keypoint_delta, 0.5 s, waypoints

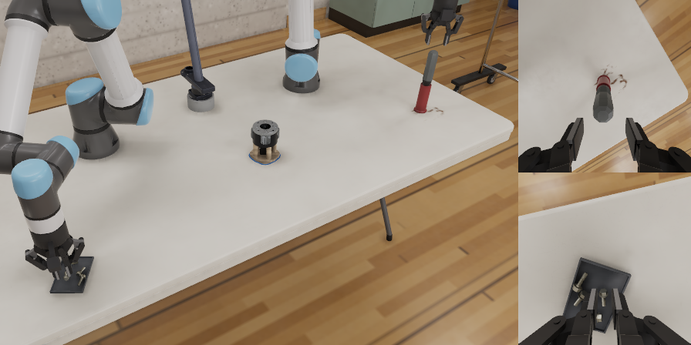R -455 926 821, 0 100 0, -94 0 -35, 17. L 616 703 1666, 0 100 -1, 100 0 -9, 50. Camera 985, 1 61 79, 100 -1 0

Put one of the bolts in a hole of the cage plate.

R501529501501500501501500499 L500500500500500500500500500
